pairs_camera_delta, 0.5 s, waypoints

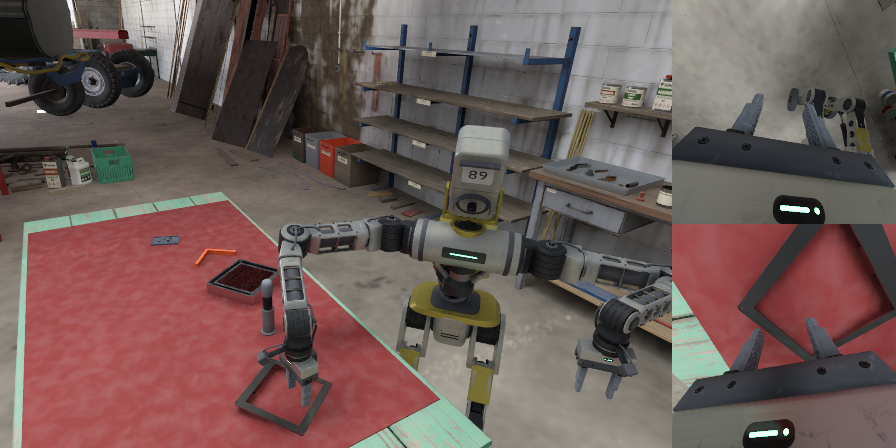R -94 420 1100, -3 91 40, -57 -34 75, 60. L 612 392 1046, -3 92 40, -95 -15 28, 56. Base. Camera 894, 3 -91 -40

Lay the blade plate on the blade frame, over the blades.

R: position x=-47 y=+0 z=-18 rotation rx=-0.9 ry=+30.8 rz=+13.6 | L: position x=+0 y=+0 z=+0 | base forward=+0 left=+0 turn_left=+0.0
